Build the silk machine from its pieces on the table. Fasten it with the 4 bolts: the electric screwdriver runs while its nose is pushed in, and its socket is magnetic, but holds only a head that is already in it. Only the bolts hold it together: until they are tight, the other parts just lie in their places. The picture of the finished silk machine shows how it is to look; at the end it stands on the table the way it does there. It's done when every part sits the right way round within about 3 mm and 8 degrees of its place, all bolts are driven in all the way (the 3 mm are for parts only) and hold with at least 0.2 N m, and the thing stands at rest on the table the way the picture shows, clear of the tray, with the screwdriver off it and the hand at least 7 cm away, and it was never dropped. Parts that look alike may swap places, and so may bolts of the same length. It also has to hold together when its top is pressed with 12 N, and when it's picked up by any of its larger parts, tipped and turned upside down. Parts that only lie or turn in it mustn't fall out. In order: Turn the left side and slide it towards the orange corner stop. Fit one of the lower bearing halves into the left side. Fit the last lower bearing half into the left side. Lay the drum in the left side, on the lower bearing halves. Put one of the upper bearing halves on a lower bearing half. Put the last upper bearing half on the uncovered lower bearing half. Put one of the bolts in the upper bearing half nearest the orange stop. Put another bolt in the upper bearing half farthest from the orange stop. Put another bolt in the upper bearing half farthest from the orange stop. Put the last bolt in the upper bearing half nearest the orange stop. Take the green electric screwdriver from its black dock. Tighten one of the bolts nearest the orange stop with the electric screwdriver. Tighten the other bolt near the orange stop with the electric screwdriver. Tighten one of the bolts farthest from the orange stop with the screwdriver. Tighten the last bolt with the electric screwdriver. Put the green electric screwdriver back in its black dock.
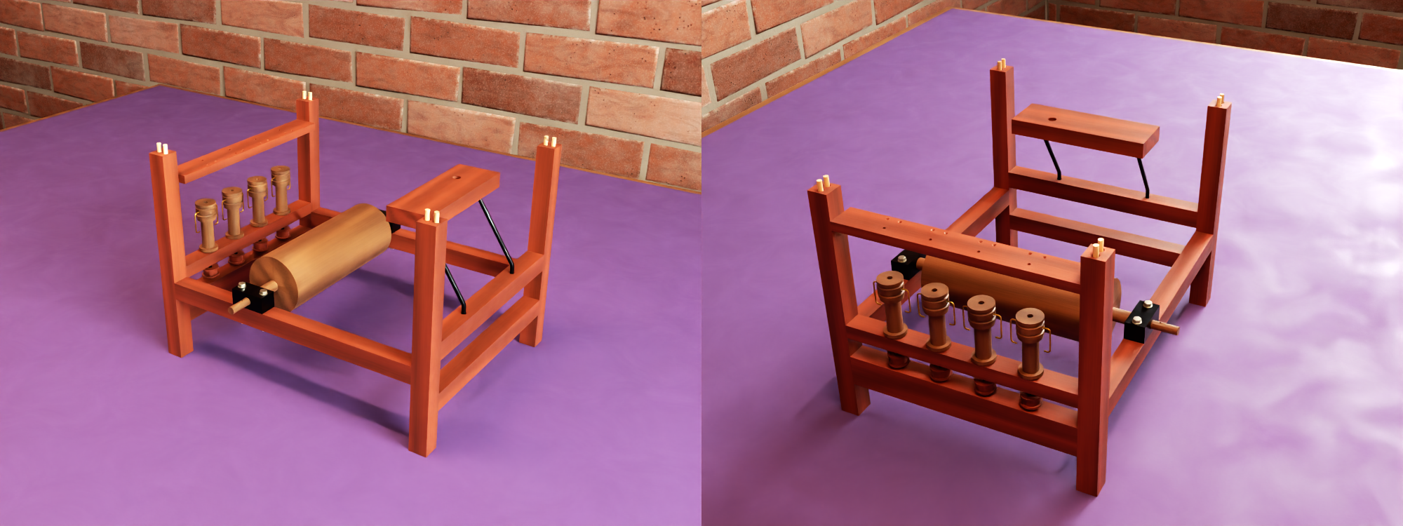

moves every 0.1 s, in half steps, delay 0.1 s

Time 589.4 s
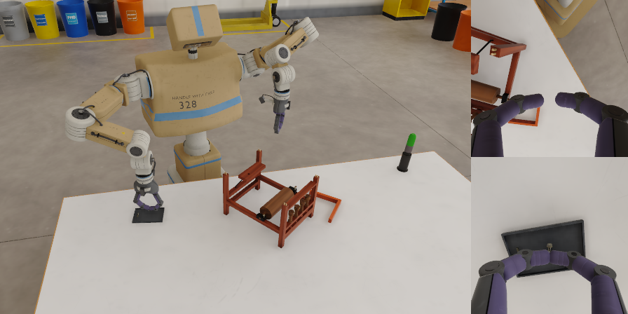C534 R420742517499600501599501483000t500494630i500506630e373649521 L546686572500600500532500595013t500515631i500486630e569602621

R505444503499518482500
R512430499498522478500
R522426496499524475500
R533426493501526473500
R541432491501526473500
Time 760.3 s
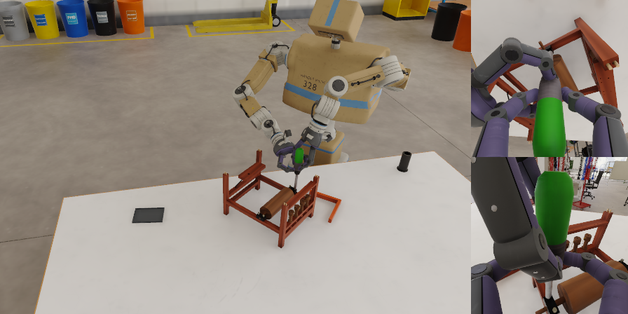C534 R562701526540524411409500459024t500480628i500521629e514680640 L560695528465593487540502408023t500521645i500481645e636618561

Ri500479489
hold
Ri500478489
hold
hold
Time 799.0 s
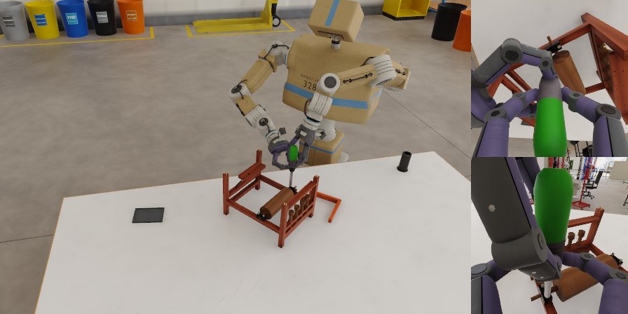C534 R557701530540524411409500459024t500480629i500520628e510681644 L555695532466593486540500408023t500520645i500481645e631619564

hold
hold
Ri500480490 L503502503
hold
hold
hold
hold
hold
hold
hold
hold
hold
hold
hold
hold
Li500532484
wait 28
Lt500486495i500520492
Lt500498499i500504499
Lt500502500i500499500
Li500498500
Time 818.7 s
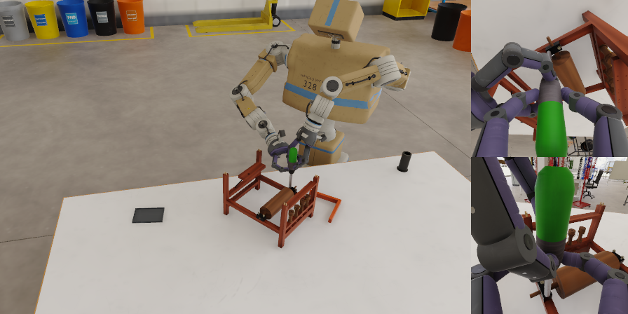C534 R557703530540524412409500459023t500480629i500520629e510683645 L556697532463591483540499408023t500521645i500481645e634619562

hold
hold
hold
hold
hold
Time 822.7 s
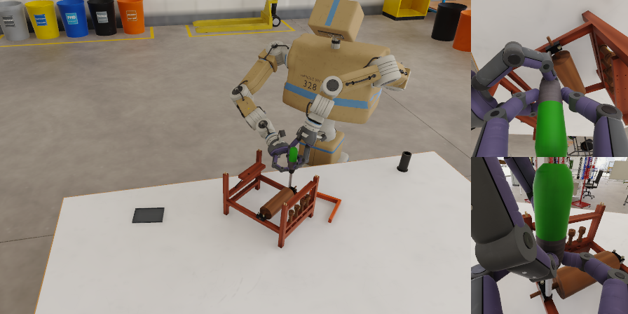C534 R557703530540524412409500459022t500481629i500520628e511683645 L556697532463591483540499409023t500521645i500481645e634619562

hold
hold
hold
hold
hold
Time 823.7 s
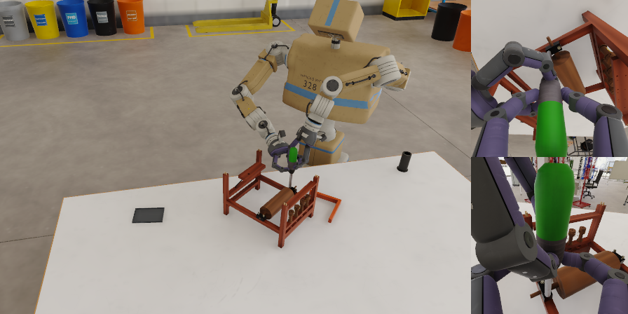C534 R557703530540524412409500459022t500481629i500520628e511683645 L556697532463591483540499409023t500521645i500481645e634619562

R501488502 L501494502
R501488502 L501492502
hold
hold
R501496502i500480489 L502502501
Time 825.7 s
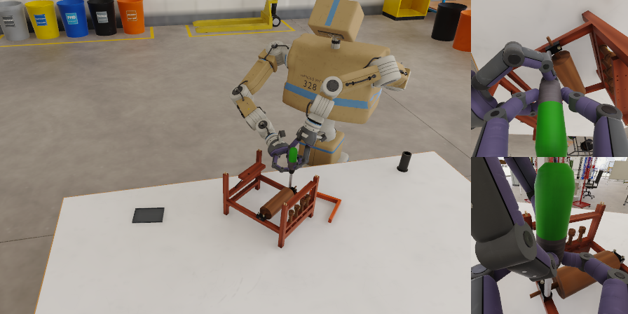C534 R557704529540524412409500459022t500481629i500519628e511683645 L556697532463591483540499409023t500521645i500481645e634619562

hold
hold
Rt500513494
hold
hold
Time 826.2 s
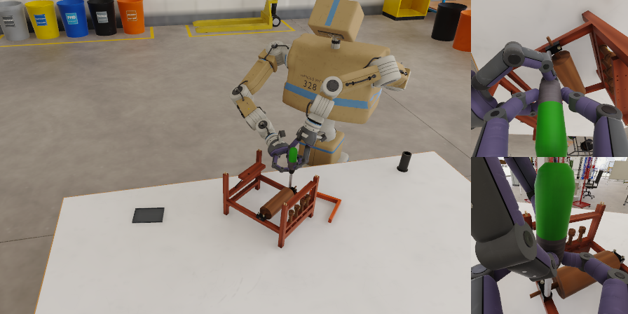C534 R557704529540524412409500459022t500481629i500519628e511683645 L556697532463591483540499409023t500521645i500481645e634619562

hold
hold
hold
hold
hold
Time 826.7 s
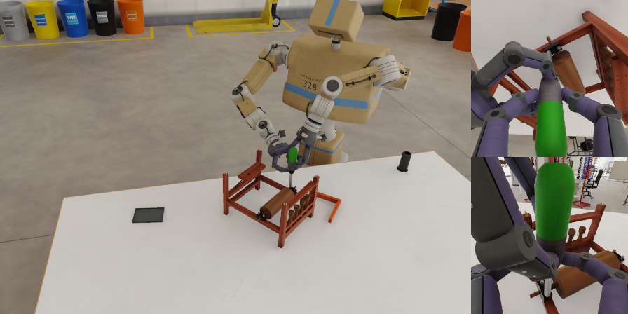C534 R557704529540524412409500459022t500481629i500519628e511683645 L556697532463591483540499409023t500521645i500481645e634619562

R502494501
R502492501 L502498501
R502490501t500507497i500488495 L502496501
Rt500501500i500498500
Rt500498500i500501500
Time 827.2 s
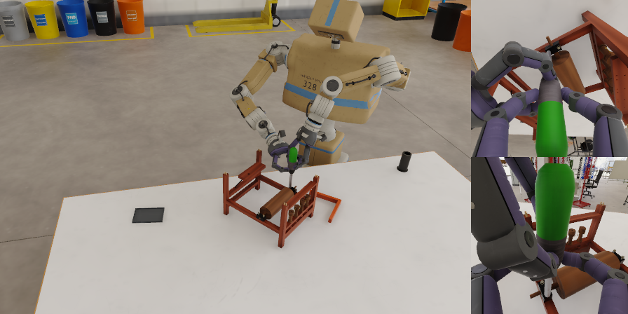C534 R557703529540524412409500459022t500481630i500520629e511683645 L556697532463592483540500409023t500521645i500481645e634619562

Rt500496500i500503499
Rt500493500i500505500
Rt500493500i500506501 Li500532484
R501498502t500496500
Ri500502501
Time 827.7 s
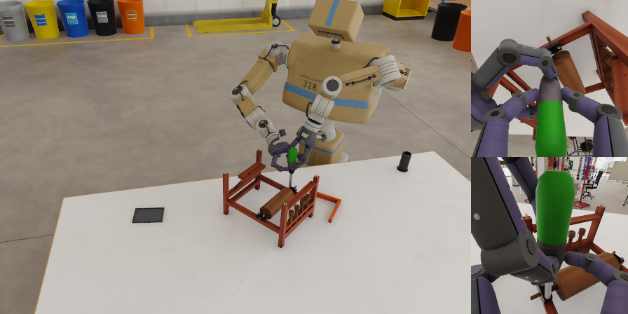C534 R557702529540524411409500459037t500473630i500526630e511683645 L556697532463592483540500409023t500521645i500481645e634619562

hold
hold
R501498504t500496500i500503500 L503496503
R499496504
R496494509 L502494501
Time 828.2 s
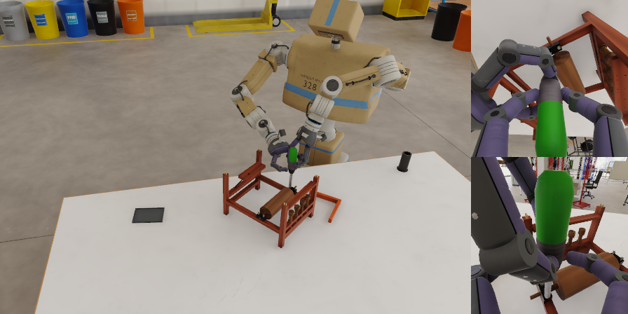C534 R557702529540524411409500459041t500470630i500529630e510683645 L556697532463592483540499409023t500521645i500481645e634619562

R493488519e484494511 L502490501
R491482527 L502484501
R490472532 L501478502
R490470530 L503476503
R492472523 L503478503
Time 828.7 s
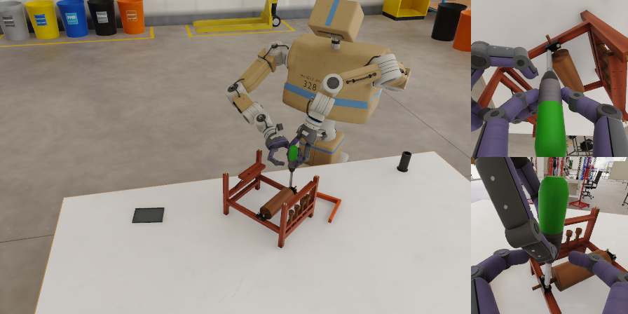C534 R554698535540524411409500459045t500468630i500530630e506682649 L556694532463592483541499409023t500521645i500481645e634618563

R496480516 L503482503
hold
R501496502 L502494501
hold
hold
hold
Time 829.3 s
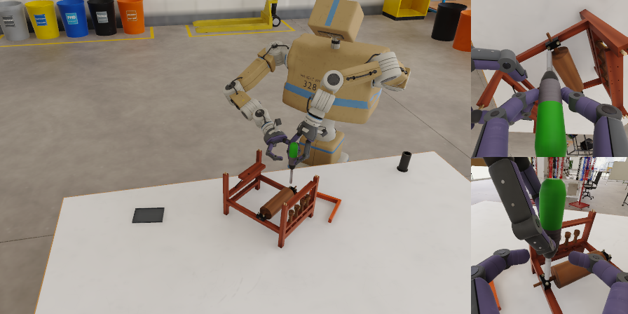C534 R553695537540524411409500459045t500468630i500530630e503680651 L556692532463592483540499409023t500521645i500481645e634616564

hold
hold
hold
hold
hold
Lt500478491
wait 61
R502500501 L503500503
R502510501 L505510505501500502500
R503518503 L507516504499500504500
R503518503 L505512503
R503514503 L503504503
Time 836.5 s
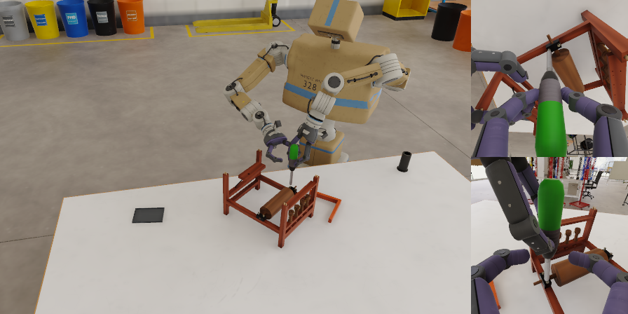C534 R553698538540524412409500459045t500468630i500530630e503682651 L556694532462591483541500409023t500521645i500481645e636617562

hold
hold
hold
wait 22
L501498502
L501500502
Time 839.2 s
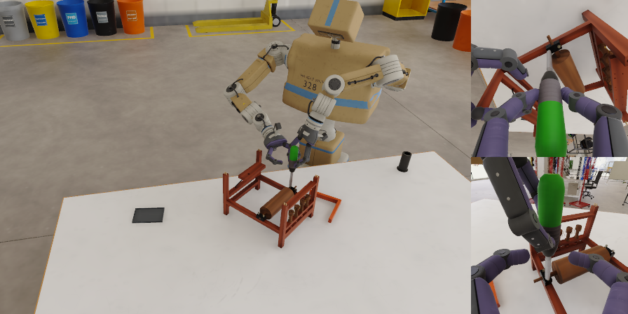C534 R553700538540524411409500459045t500468630i500530630e504683652 L556695532462591483541500409023t500521645i500481645e636618562

L502500501
hold
L502498501
L502500501
hold
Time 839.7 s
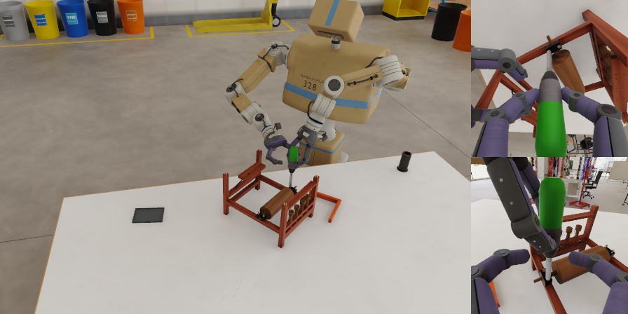C534 R553700538540524411409500459045t500468630i500530630e504683652 L556696532462591483540500409023t500521645i500481645e635618561

hold
hold
hold
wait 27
R502498499
R509500487
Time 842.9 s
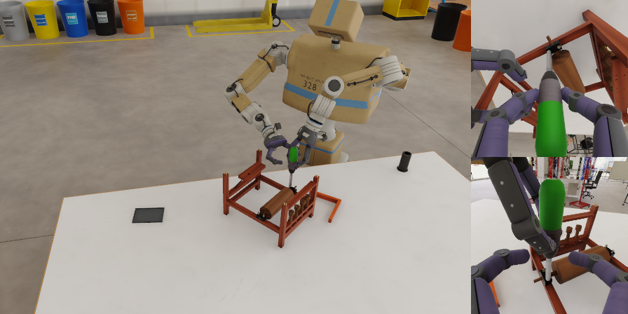C534 R553700538540524411409500459045t500468630i500530630e504683652 L556696532462591483540500409023t500521645i500481645e635619561

R513504473e521494471
R516504468
R517504470498502501500
R512502482
R506500492 L501496504
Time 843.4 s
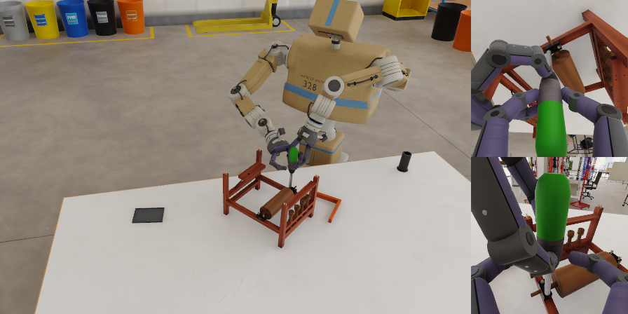C534 R556702530539523411409500459045t500468630i500530630e509682646 L556696532462591483540500409023t500521645i500481645e635619561

R503498497500500500500
hold
hold
Rt500503500i500497500
hold
Rt500504500 Li500533483
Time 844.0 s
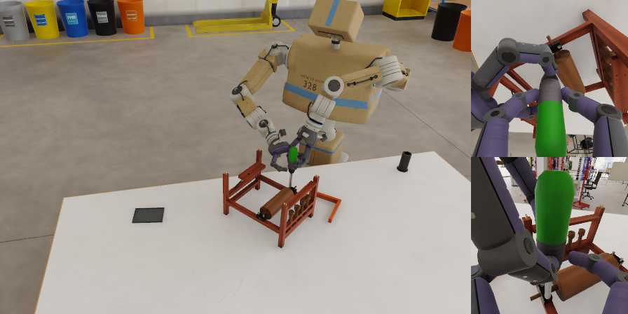C534 R557702529539523411409500459043t500470630i500529630e510682645 L556696532462591483541500409023t500521645i500481645e635619561

Rt500503500i500498500
Rt500505499i500494498
Rt500509497i500487495
Rt500514494i500480490
Rt500512495i500483492
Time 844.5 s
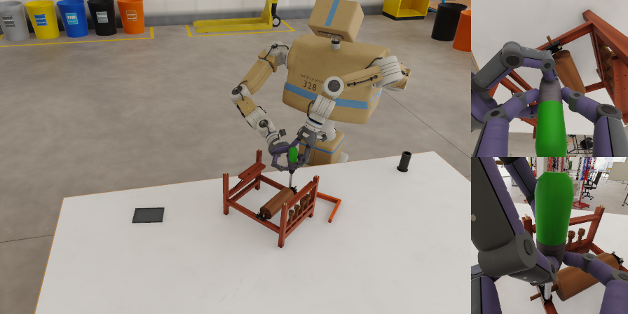C534 R557702529539523411409500460026t500478628i500521628e510682645 L556697532462591483540500409023t500521645i500481645e635619561

Rt500508498i500489496 L502494501500500500500
Rt500506499i500490497
Rt500510496i500483493
Rt500511494i500482491
Rt500514494i500479490
hold
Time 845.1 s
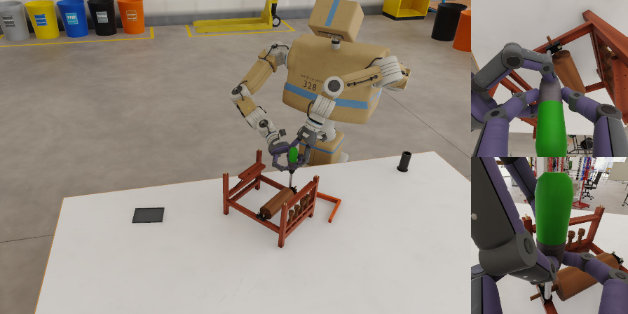C534 R557702529539523411409500459023t500480629i500520629e510682645 L556696532462591483540500409023t500521645i500481645e635619561

hold
Rt500513493i500479489
hold
hold
hold
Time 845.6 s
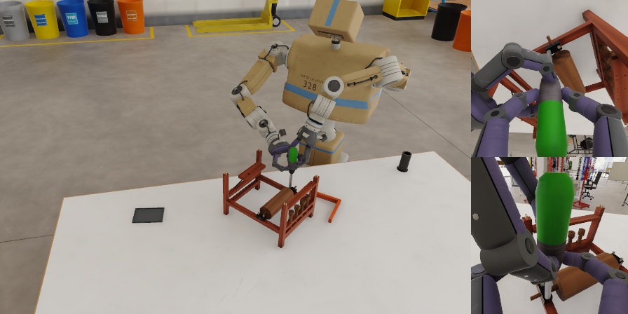C534 R557702529539523411409500459023t500481629i500521629e510682645 L556696532462591483540500409023t500521645i500481645e635619561

hold
hold
hold
hold
hold
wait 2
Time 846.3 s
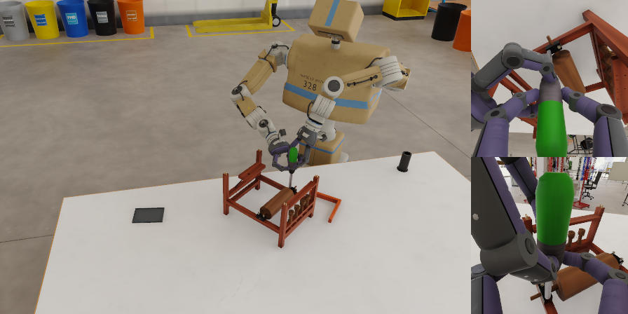C534 R557702529539523411409500459023t500481629i500521629e510682645 L556696532462591483540500409023t500521645i500481645e635619562

hold
hold
hold
hold
hold
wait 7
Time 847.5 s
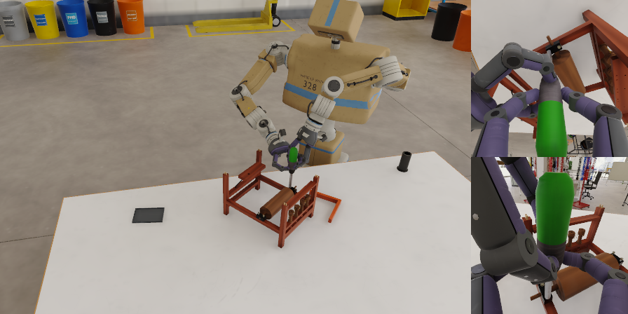C534 R557702529539523411409500459023t500481629i500521629e510682645 L556696532462591483540500409023t500521645i500481645e635619562

hold
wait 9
L503496503
R501498502 L503498503
R501500504 L503500503
R501502504
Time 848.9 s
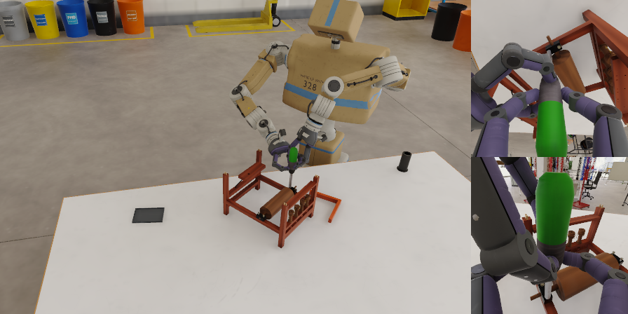C534 R557702529539523411409500459023t500481629i500521629e510683645 L556697532462591483540500409023t500521645i500481645e635619561

R502504501i500478488 L502502501
R502504501
R501504502
R501504502 L502500501i500532484
hold
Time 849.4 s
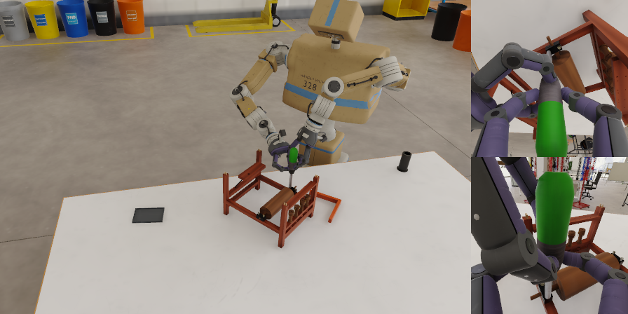C534 R557703529540523411409500459023t500481629i500521629e511683645 L556697532462591483540500409023t500521645i500481645e635619561

L503500503
hold
hold
R501504502t500513494
hold
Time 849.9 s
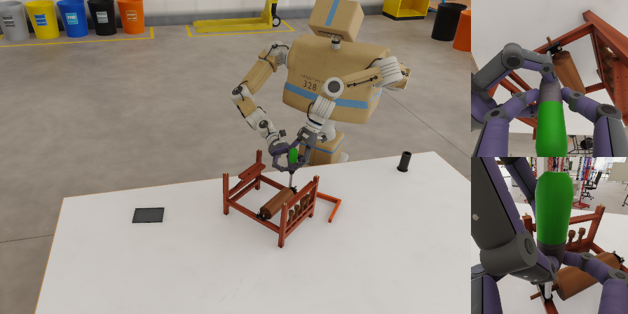C534 R557703529540523411409500459023t500481629i500520629e511683645 L556697532462591483540500409023t500521645i500481645e635619561

L501500504
hold
L503500503
hold
Rt500512495 Li500533483
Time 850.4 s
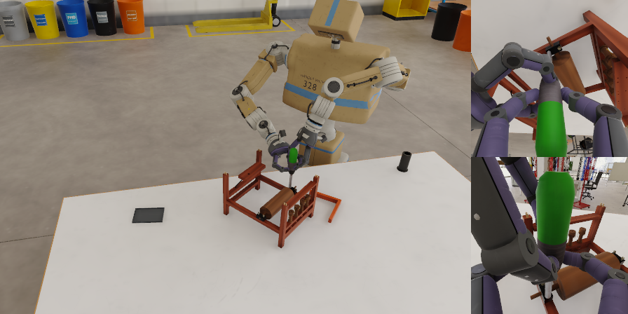C534 R557703530540523411409500459023t500481628i500521630e511683645 L556698532462591483541500409023t500521645i500481645e635619561

Rt500513494
hold
hold
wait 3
L501500502
hold
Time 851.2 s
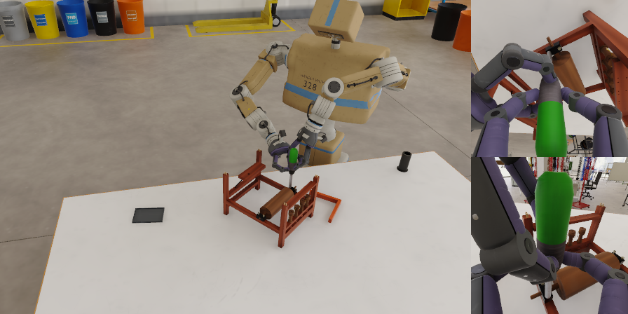C534 R557703530540523411409500459023t500481629i500520629e511683645 L556698532462591483540500409023t500521645i500481645e635619561

R501502502
hold
hold
hold
hold
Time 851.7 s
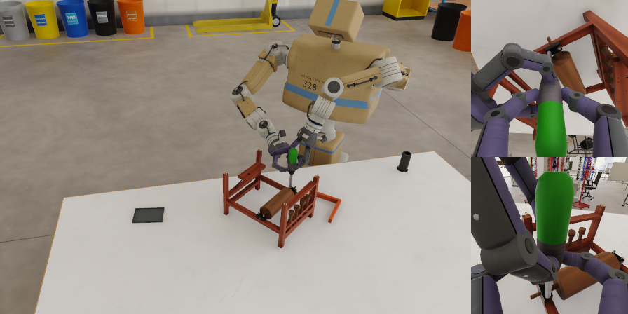C534 R557703530540523411409500459023t500481629i500520629e511683645 L556698532462591483540500409023t500521645i500481645e635620561

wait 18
R501500502 L502496501
R501496502 L501494502
R501494502 L501492504
hold
hold
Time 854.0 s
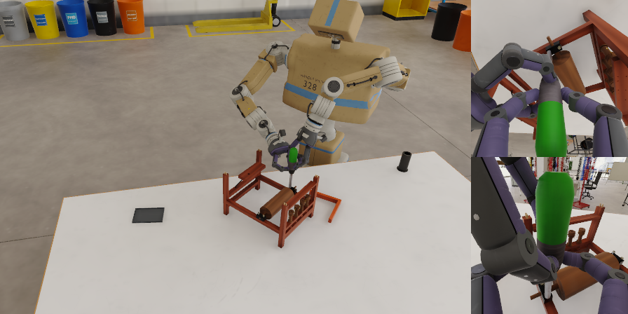C534 R557703530540523411409500459023t500481629i500520629e510683645 L556697532462591483540500409023t500521645i500481645e635619561

hold
hold
R501504502i500478487 L502500501
R500506500 L502502501
R500506500 L502504501
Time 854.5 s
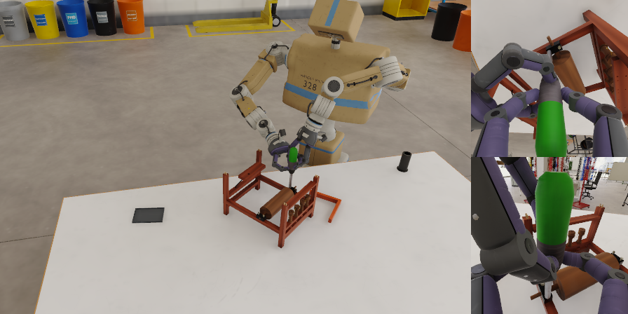C534 R557703530540523411409500459023t500481629i500520629e510683645 L556697532462591483540500408023t500521645i500481645e635619561

R501506502
L502502501
R501504502t500512495
hold
Rt500513494
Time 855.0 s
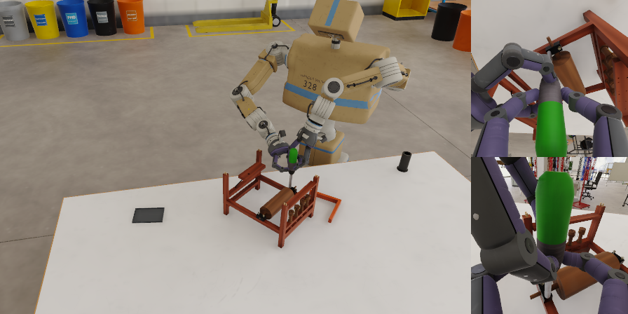C534 R557703529540523411409500459023t500481629i500520629e511683645 L556698532462591483541500409023t500521645i500481645e635620561

hold
hold
hold
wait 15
R501498502 L502496501
R501496502t500509497i500485493 L502492501
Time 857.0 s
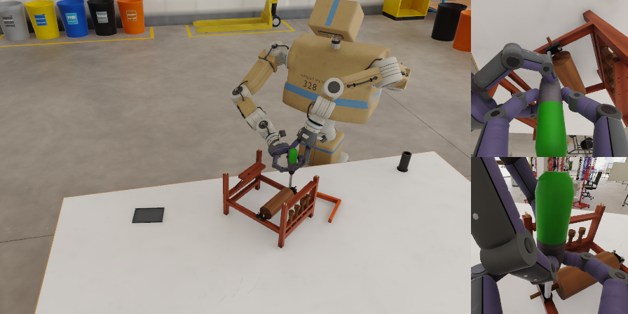C534 R557703529540523411409500459023t500481629i500520629e511683645 L556698532462591483540500408023t500521645i500481645e635620561

Rt500502499i500496499
Rt500499500i500501500
Rt500497500i500503500
R502500501t500494500i500505500
Rt500493500i500505500
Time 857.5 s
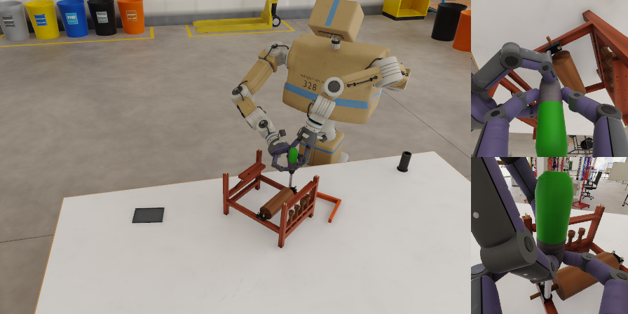C534 R557703530540523411409500459027t500478630i500522630e511683645 L556697532462591483540500408023t500521645i500481645e635619561

Ri500504501
Rt500498501i500502501
R501496502t500496501i500504501
R499494504 L503498503
R498492507 L503496503
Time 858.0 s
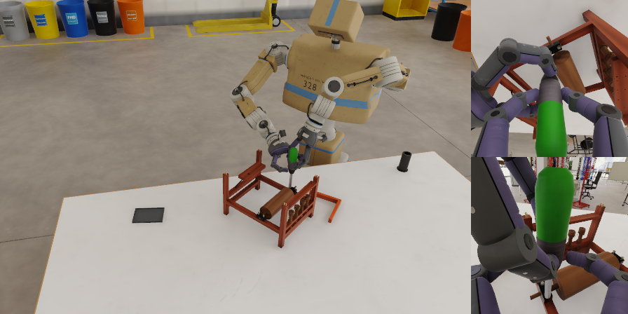C534 R557703529539523411409500459040t500471630i500528631e511683645 L556697532462591483540500409023t500521645i500481645e635619561

R496488516i500502500 L501494502
R493482525e479492514 L501488502
R490474532 L501480504
R488470532 L501474504
R491474527 L503478503
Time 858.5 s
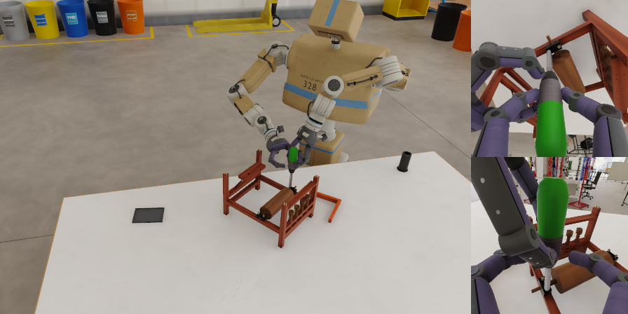C534 R555700534539523411408500460046t500468630i500531631e506682648 L556695532462591483540500409023t500521645i500481645e635618562

R495480518 L502482501
hold
hold
R502496501
hold
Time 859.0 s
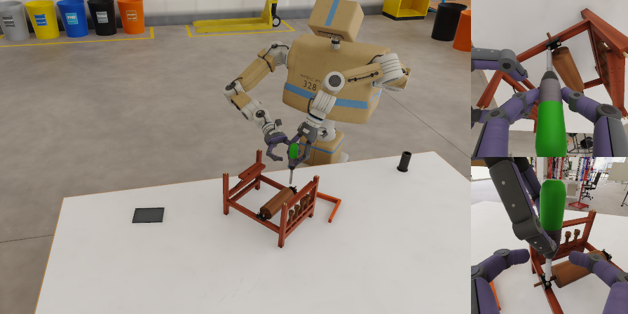C534 R553696538539523411409500459046t500468630i500531631e503681651 L556692532462591483540500409023t500521645i500481645e636617562

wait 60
Lt500478491
hold
hold
hold
hold
hold
hold
hold
hold
hold
hold
hold
hold
hold
hold
hold
hold
hold
hold
hold
hold
hold
hold
hold
hold
hold
hold
hold
hold
hold
hold
hold
hold
hold
hold
hold
hold
hold
hold
hold
hold
hold
hold
hold
hold
hold
hold
hold
hold
hold
hold
hold
hold
hold
hold
hold
hold
hold
Li500533482
hold
hold
hold
hold
hold
hold
hold
hold
hold
hold
hold
hold
hold
hold
hold
hold
hold
hold
hold
hold
hold
hold
hold
hold
hold
hold
hold
hold
hold
Li500533483
hold
hold
hold
hold
hold
hold
hold
R500496506500498500500 L503488503500498500500
R496494514499494502500 L505474503500496500500
R494486523498490507500 L508458506500490500500
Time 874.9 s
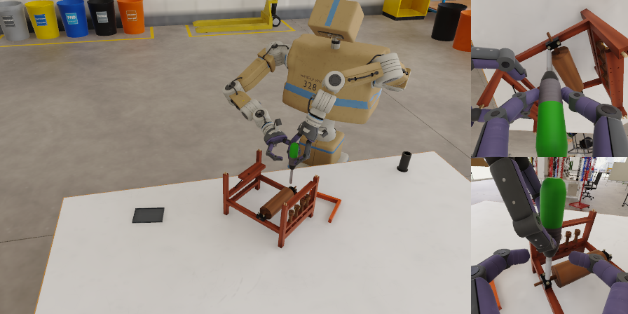C534 R553696538540524412409500458046t500468630i500531631e502681652 L556691532462591483541500409023t500521645i500481645e636616562

R494478529496482509500 L516446514500482500500
R495474533493476512500 L527438522500474500500e508460521
R497468532492472515500 L534436526500468500500
R500466531491472513500 L542446530500468500500
R502464531491470513500 L547456533500470500500
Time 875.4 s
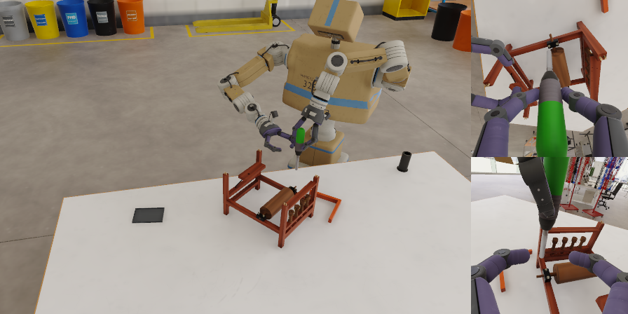C534 R551689546554523419419487442046t500468630i500531631e496675656 L562677536466591475560500420023t500521645i500481645e639607567

R505468532491472513500 L539478528500476500500
R505476534491474511500 L523504516500484500500
R506492527492478508500e492478502 L510518507502492499500
R506510513495484505500 L503512503
R504516505497492503500
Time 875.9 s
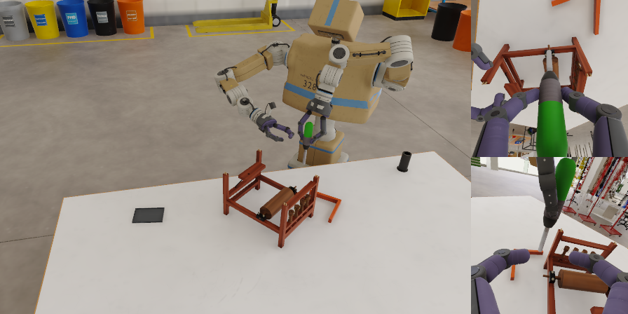C534 R552685554569524432436475427046t500468630i500531631e492668658 L568676541471591470572501431023t500521645i500481645e644603567

R503510503
hold
hold
hold
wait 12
B501499501
